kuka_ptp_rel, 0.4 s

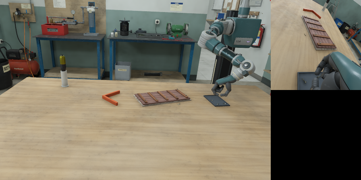R joints 78 35 -100 70 59 -102 151, 602 -312 50, 12 -11 -99, -36 -93 6, 0, tips 17 36 106, 18 58 108, 6 44 74, -10 40 66, -21 39 60. Torso joints 660. Base. Camera 1695 -832 527, -92 2 -38, 1 100 4

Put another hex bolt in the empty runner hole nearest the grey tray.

PTP_REL {A1 -2.26, A2 -1.66, A3 -1.46, A4 -3.36, A5 -0.30, A6 3.39, A7 0.48}
GRIP(0.6)
SET_torso({t1 1.4})
